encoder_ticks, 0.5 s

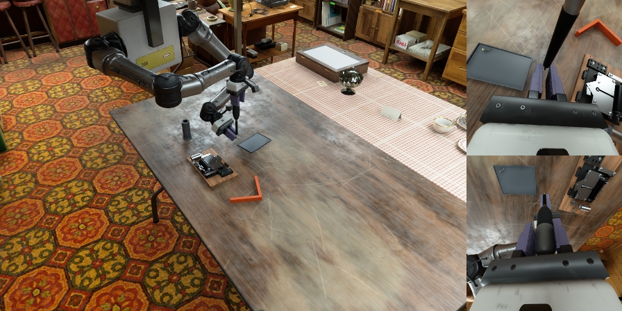R joints 81 -2 -87 84 82 -93 -103, 458 131 282, -2 0 -100, 16 -99 0, 32. L joints 33 36 -87 114 -29 -83 -84, 434 128 85, 89 7 -45, 9 -100 1, 10. Torso joints 725. Base. Camera 1413 -909 1083, -54 57 -62, 74 68 -2
2970,2027,1058,3009,2983,995,878,32,2423,2455,1055,3350,1717,1100,1093,10,725,0,0,2048

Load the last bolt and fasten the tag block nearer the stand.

2982,2028,1070,3014,2995,981,881,0,2413,2461,1051,3380,1707,1077,1086,10,725,0,0,2048
